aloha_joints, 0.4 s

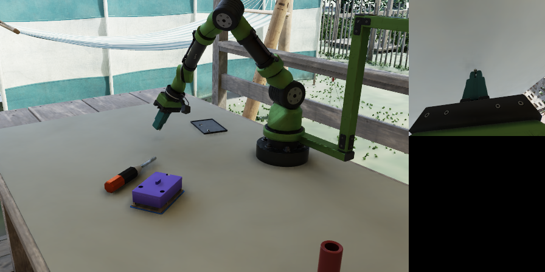R joints 11 36 -54 122 78 35 -62, 263 -364 53, 32 -35 -88, 93 28 23, 2. Camera 923 906 548, -53 -77 -35, -83 56 1
[0.190, 0.636, -0.941, 2.137, 1.359, 0.613, -1.082, 0.02]

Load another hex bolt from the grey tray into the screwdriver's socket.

[-0.061, 0.649, -0.985, 2.171, 1.459, 0.488, -0.384, 0.03]
